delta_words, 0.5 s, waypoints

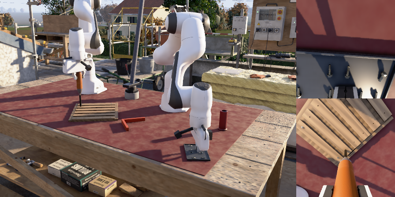R -411 376 1746, 1 100 0, -64 0 -77, 34. L 223 566 1177, 0 100 0, -5 0 100, 2. Camera 1341, 0 28 96, 100 -1 0

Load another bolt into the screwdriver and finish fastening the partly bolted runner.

R up 24 ccw 3 close 10 L right 0 close 2
